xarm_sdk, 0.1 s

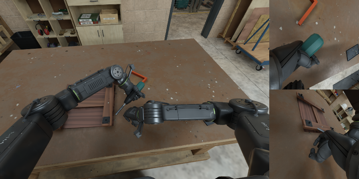R 394 -26 51, -1 -1 -100, 73 68 -1, 4, tips 15 28 91, 15 51 92, 5 37 62, -8 34 55, -18 33 50. L 504 -105 95, -63 -71 -32, -48 4 87, 0, tips 14 -40 97, 18 -20 93, 5 -35 64, -8 -32 62, -19 -31 60. Base. Camera 132 -10 598, 65 -8 -76, -12 -99 0
right.set_servo_cartesian([393.8, -25.8, 51.1, -179.3, -0.2, 132.8])
right.set_gripper_position(40)
right.move_thumb(14.7, 27.6, 90.7)
right.move_index(15.2, 51.4, 91.9)
right.move_middle(5.1, 36.7, 62.3)
right.move_ring(-8.2, 34.0, 55.2)
right.move_little(-17.8, 33.2, 50.1)
left.set_servo_cartesian([503.7, -105.2, 94.6, 109.8, -21.7, -49.0])
left.set_gripper_position(0)
left.move_thumb(13.5, -39.6, 97.0)
left.move_index(18.4, -19.7, 92.6)
left.move_middle(4.9, -34.8, 63.6)
left.move_ring(-8.3, -32.3, 62.0)
left.move_little(-18.9, -31.4, 60.3)
base.move(0.0, 0.0, 0.0)

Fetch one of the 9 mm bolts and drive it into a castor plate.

right.set_servo_cartesian([393.8, -25.6, 51.3, -179.3, -0.2, 132.8])
right.move_thumb(14.7, 27.3, 91.0)
right.move_middle(5.3, 36.7, 62.5)
right.move_ring(-8.2, 33.9, 55.0)
right.move_little(-17.7, 33.3, 49.4)
left.set_servo_cartesian([503.9, -101.5, 97.5, 111.2, -21.6, -49.7])
left.move_thumb(18.6, -52.8, 91.6)
left.move_index(22.5, -3.2, 75.1)
left.move_middle(5.0, -35.0, 60.6)
left.move_ring(-8.7, -33.9, 55.0)
left.move_little(-18.0, -33.2, 50.2)
base.move(0.0, -0.1, 0.0)
